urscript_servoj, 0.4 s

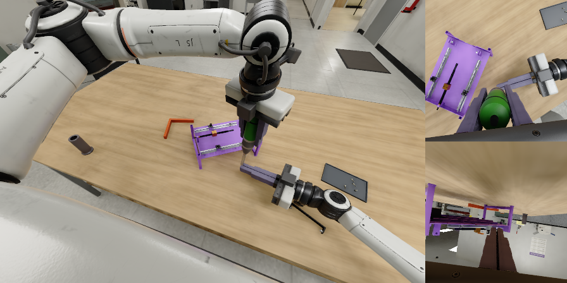R joints 28 46 -62 101 139 -26 83, 434 2 80, 25 95 -18, -97 26 0, 1. L joints 102 20 -89 103 -88 86 -122, 445 9 231, 19 -9 -98, -43 -90 0, 37. Torso joints 338. Base. Head 18 50. Camera 144 24 543, 61 20 -76, 32 -95 0
servoj([0.4908, 0.8018, -1.0757, 1.7561, 2.4248, -0.4528, 1.4456]) # right
rq_move(253) # right
servoj([1.7806, 0.3456, -1.5455, 1.7906, -1.5358, 1.5071, -2.1304]) # left
rq_move(182) # left
set_torso([0.338])
set_base([0.000, 0.000, 0.0000])
set_head([0.3207, 0.8668])

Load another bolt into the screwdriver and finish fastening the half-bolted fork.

servoj([0.4891, 0.8027, -1.0737, 1.7557, 2.4260, -0.4547, 1.4430]) # right
rq_move(254) # right
servoj([1.7781, 0.3520, -1.5374, 1.7951, -1.5316, 1.5046, -2.1928]) # left
rq_move(255) # left
set_base([0.000, 0.000, -0.0001])
